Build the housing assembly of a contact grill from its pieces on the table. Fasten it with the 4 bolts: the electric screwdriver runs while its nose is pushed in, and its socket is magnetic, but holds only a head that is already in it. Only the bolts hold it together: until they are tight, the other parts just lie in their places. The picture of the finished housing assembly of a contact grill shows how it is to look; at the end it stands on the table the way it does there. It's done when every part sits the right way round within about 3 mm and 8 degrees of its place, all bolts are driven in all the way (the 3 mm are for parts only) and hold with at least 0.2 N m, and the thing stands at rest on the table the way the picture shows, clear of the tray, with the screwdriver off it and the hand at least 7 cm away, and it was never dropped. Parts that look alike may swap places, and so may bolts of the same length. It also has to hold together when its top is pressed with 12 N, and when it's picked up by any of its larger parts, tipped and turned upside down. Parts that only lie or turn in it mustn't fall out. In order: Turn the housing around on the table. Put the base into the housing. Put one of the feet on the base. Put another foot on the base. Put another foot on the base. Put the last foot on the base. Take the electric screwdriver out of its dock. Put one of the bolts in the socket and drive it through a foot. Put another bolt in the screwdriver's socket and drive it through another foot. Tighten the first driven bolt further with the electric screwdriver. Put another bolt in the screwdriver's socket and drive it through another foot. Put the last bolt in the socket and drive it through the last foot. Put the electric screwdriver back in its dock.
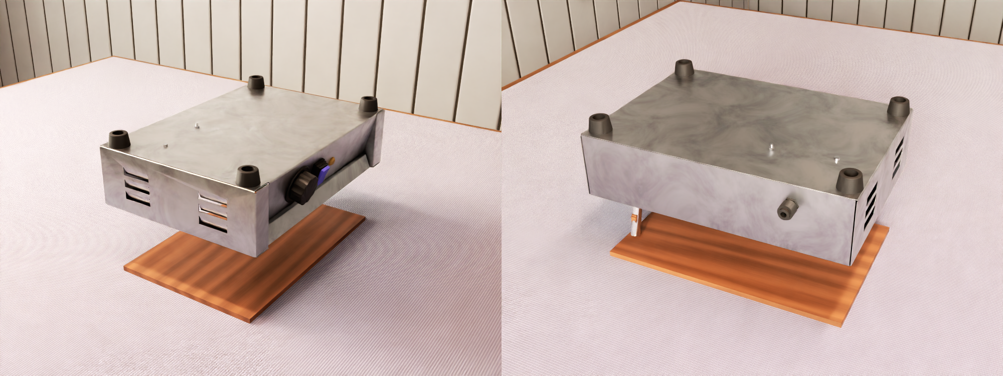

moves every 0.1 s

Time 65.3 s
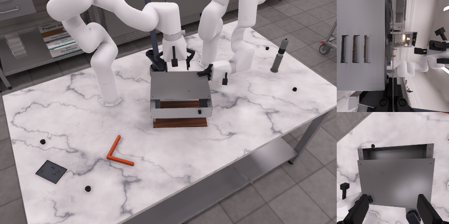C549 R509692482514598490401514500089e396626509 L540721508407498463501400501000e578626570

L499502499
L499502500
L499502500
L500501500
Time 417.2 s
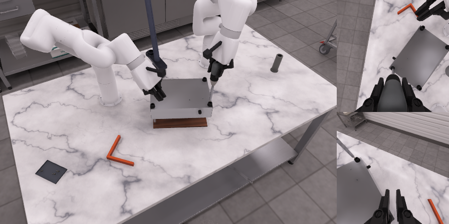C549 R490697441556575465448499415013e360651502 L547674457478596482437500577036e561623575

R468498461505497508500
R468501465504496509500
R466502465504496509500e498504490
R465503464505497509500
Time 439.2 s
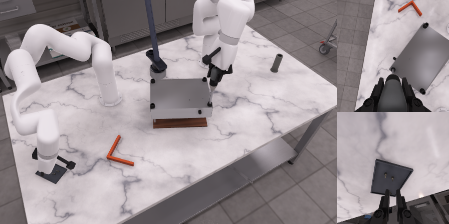C549 R371751387466594504489500401013e361656479 L547681457478595481437501577036e561623576

L501500500
L501499500
L500498500
hold
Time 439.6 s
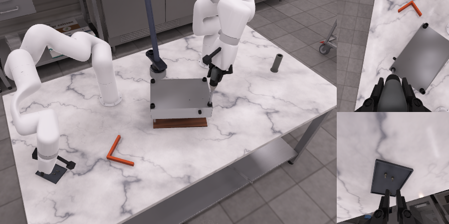C549 R371751387466594504489500401013e361656479 L547681457477596481437500577036e561623576

L500497500
L500496500
L500493500
L500491501
L500490501
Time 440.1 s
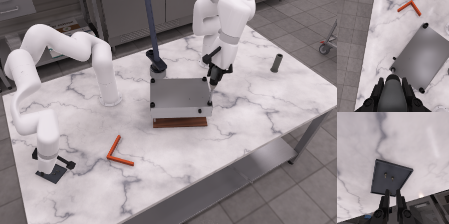C549 R371751387466594504489500401013e361656479 L547680457478596482437500577036e561623575

L500489500
L500490500
L501497500
L501498500
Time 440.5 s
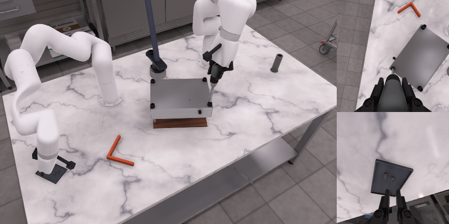C549 R371751387466594504489500401013e361656479 L547676457478596481437500577036e561623575

hold
hold
L500499500
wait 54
R500502500500501500500
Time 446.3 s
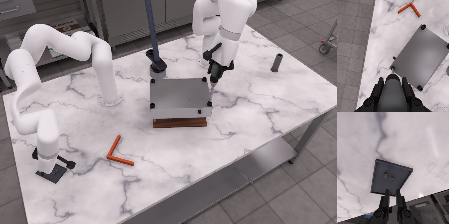C549 R371751387466594504488500401013e361656479 L547676457478596481437500577036e561623575

R500504501
R500505501500501500500
R500504501
R500505500
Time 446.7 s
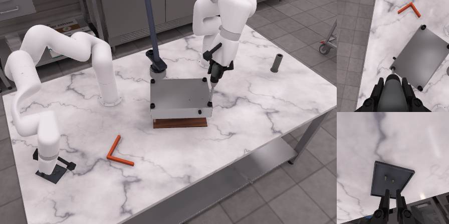C549 R371753387466594504487500401013e361656479 L547676457478596481437500577036e561623575

R500505500
R500505500
R500504500
R500504500
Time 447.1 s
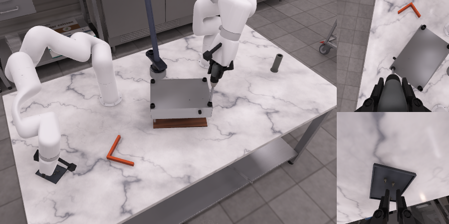C549 R371755387466594504487500401013e361657478 L547676457478596481437500577036e561623575

R500504500
R500504499
R500505500
R500503499
